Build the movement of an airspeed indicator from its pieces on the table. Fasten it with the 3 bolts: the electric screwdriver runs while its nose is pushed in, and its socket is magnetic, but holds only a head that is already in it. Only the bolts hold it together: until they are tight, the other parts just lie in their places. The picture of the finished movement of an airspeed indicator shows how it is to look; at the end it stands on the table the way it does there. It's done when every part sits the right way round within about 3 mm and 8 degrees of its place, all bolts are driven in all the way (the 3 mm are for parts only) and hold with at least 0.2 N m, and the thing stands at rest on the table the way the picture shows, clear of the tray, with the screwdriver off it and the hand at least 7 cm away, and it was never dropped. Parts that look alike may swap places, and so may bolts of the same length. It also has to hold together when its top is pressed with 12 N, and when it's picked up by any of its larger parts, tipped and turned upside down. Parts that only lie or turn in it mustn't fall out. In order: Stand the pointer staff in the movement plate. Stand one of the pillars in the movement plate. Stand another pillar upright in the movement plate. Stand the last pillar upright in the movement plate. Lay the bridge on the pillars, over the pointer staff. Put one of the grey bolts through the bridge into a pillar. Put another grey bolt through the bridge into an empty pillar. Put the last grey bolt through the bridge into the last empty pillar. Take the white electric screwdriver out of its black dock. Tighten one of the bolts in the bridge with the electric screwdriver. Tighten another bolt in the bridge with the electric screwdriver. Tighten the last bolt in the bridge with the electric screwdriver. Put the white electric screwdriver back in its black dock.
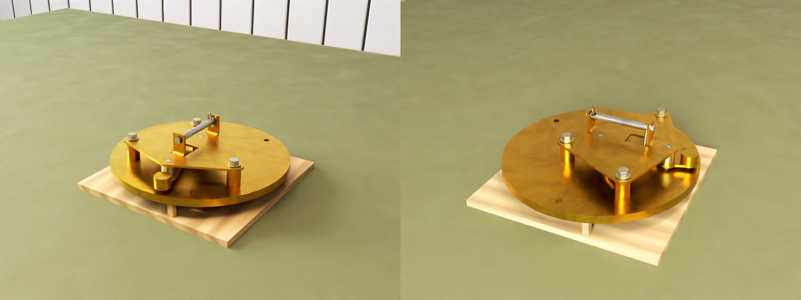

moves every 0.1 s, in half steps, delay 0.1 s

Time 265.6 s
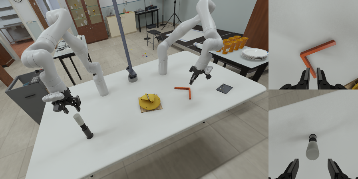C538 R395622367499600500401499489060e395518442 L596660451483598513435499424015e618542505

L609510503476520475500
L611512507475518477500
L612512509475518477500
L610516510473518478500
L605516508473520478500
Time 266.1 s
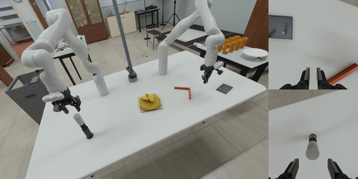C538 R395622367499600500401499489060e395518442 L625663453505600494422500437015e620538520

L604518507473518481500
L599520502474518483500
L587524502476514486500
L567528503481512491500
L544528504487508494500
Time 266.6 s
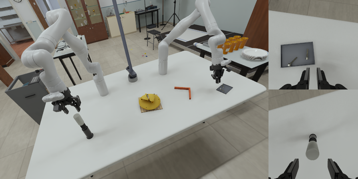C538 R395622367499600500401499489060e395518442 L650668454517594471414500450015e626540535

L521524504
L504514500
L500508500499500498500
hold
hold
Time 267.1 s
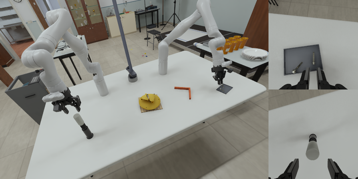C538 R395622367499600500401499489060e395518442 L654673455518593467412500452015e629544537

hold
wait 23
L502504499497500499500
L502508496495500499500
L502516496491500496500
L503522494489500493500
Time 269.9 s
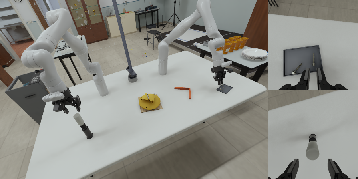C538 R395622367499600500401499489060e395518442 L655673455519592465412500452015e629543536

L481516464486508492500
L427512422484514500500
L429516419484514505500
R500500500 L524532505494494497500
L585530557501484490500
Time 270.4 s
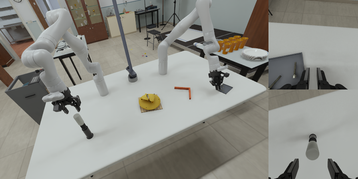C538 R395622367499600500401499489060e395518442 L645678443517587454409495459015e617538512

R500500500 L568524553
L518510510
R500500500 L503506498502500499485
L504502500502498499500
hold
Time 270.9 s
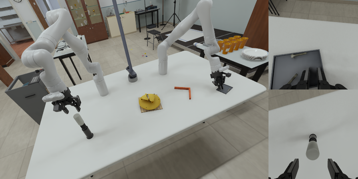C538 R395622367499600500401499489060e395518442 L656683451523587456412500453013e616540504

R500500500
hold
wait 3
L500502500
hold
L500502500500500500514e485502474
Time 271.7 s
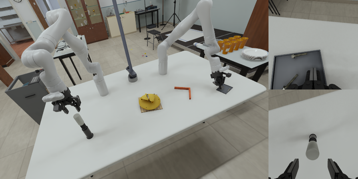C538 R395622367499600500401499489060e395518442 L657683451524587456412500452000e615540503

L500502500500500500509
hold
hold
hold
L502502503
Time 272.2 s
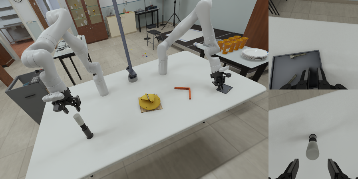C538 R395622367499600500401499489060e395518442 L656683450524587456412500453015e613540500

L501500506
L500494507
L498488508
L497476506
L495470512
L495466515
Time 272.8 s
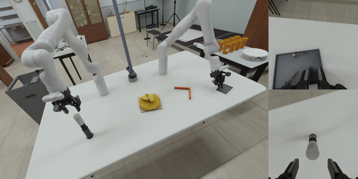C538 R395622367499600500401499489060e395518442 L655681452524587456412500452015e612538503

L491468517
L492476514
L493484509
L498492504
hold
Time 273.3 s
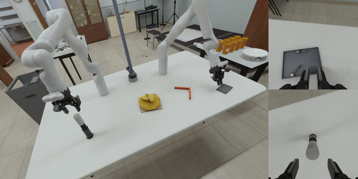C538 R395622367499600500401499489060e395518442 L654674455524587456412500452015e609532511

hold
hold
hold
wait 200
L500500500500502500500
L503500501500504500500
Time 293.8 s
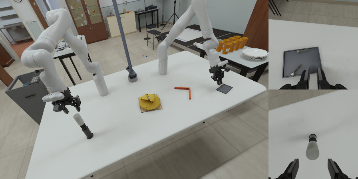C538 R395622367499600500401499489060e395518442 L654673455524587456412500452015e609532511

L506500503500508500500
L509500504500514500500
L511502507500518500500
L513502511498520501500
L515502510498524501500
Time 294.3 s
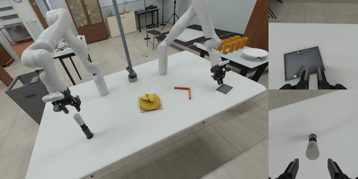C538 R395622367499600500401499489060e395518442 L656673457519587454407500462015e611533513

L518500510500528500500
L520500511500532500500
L522500515500534500500
L524500516500538500500
L524500514500538500500
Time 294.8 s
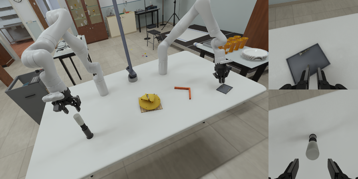C538 R395622367499600500401499489060e395518442 L660673460506587450401500489015e616536514

L522500515501536502500
L519498509499532503500
L515498510500526500500
L511500507500518500500
L505500501500512500500
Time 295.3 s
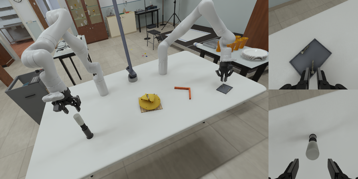C538 R395622367499600500401499489060e395518442 L665673463491587451402500518015e623542515

hold
hold
hold
L500500500
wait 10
L501502497
L500506496
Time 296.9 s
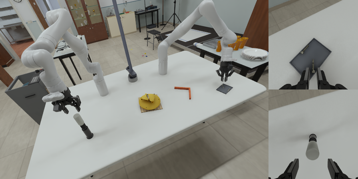C538 R395622367499600500401499489060e395518442 L666673463490587451402500521015e625544515

L498514492
L497520488500502500500
L496526486
L497526483
L496526486
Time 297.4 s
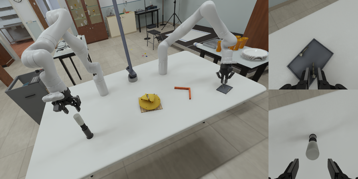C538 R395622367499600500401499489060e395518442 L665678461489587452402500522015e626546513

L497522488
L499516491
L499514494
L500508496
L499504498500500500485
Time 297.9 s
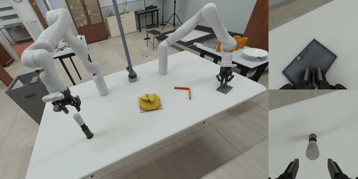C538 R395622367499600500401499489060e395518442 L665683458489587452402500522015e629549511

L499502498
hold
hold
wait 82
L499498498
L499494498
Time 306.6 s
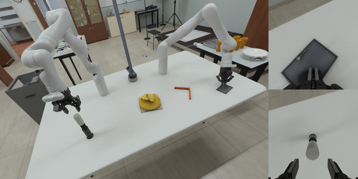C538 R395622367499600500401499489060e395518442 L665683458489587452402500522004e629550511

L501486497
L502480499500498500500
L502476499500494500500
L500478500500486500500
L501482497500478500500
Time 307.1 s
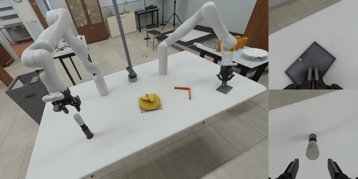C538 R395622367499600500401499489060e395518442 L665679457490587451402500519004e627547511

L501486497500472500500
L500492496500466500500
L501494497500462500500
L500496496500462500500
L500496496499462498500
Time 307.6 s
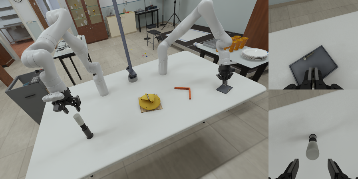C538 R395622367499600500401499489060e395518442 L665676456504587450400499490004e621542511

L500498496500462500500
L498498497502462499500
L500498496502464499500
L497498495500466500500
L499498498500468500500
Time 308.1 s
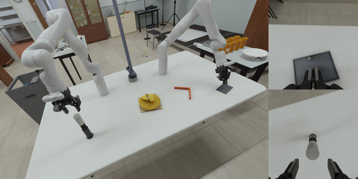C538 R395622367499600500401499489060e395518442 L665676455521587455409499458004e615537510

L499498498500470500500e487492494
L498500497500474500500
L499498498502476499500
L499500498502478499500
L501498497499478498500
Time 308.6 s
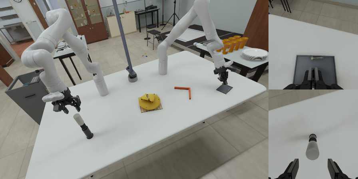C538 R395622367499600500401499489060e395518442 L665675455531587461423499437004e612536508

L500498500500476500500
L500496500502474499500
L501496497502472499500
L498500497500470500500
L501500497500466500500
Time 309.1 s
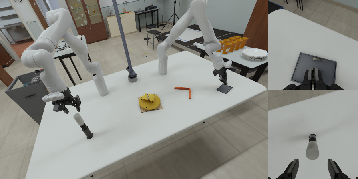C538 R395622367499600500401499489060e395518442 L665675454539587469439499421004e603535496

L497502495502464499500
L497502495502462499500
L498502497502462499500
L499502498500462500500
L498502497500462500500
